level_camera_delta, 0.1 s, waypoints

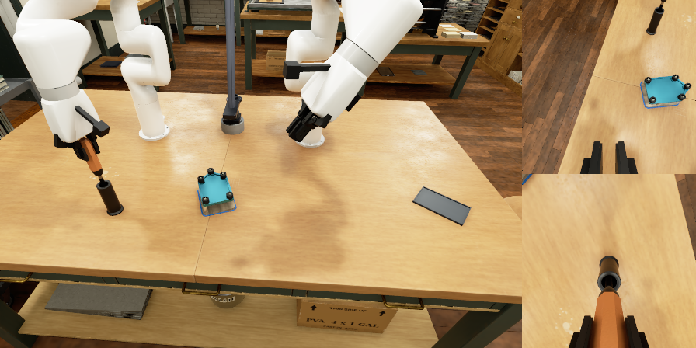R -450 434 617, 0 100 0, -43 0 -90, 27. L 83 307 515, -57 82 -11, -19 0 98, 11. Camera 1427, 0 64 77, 100 -1 0

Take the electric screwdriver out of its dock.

R514433500500501500473 L500500500499501501500
